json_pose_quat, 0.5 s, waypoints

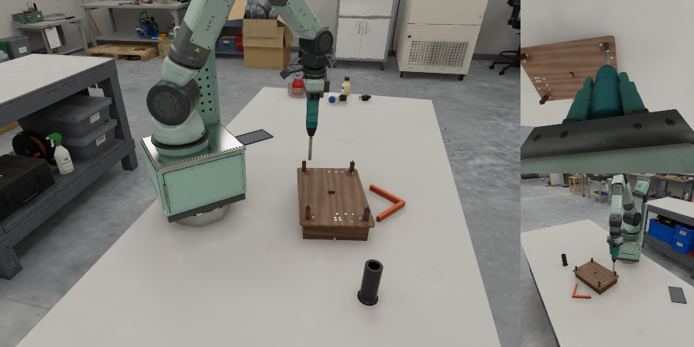R 66 376 269, 1 0 -100, -88 47 -1, 36. Camera 920 -245 697, -76 39 -52, 46 89 -2
{"arm": {"position": [0.066, 0.376, 0.269], "rotation": [0.005, -0.516, 0.857, -0.002], "gripper": 0.036}}

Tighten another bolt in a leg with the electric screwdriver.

{"arm": {"position": [0.063, 0.374, 0.237], "rotation": [0.007, -0.513, 0.858, -0.005], "gripper": 0.000}}
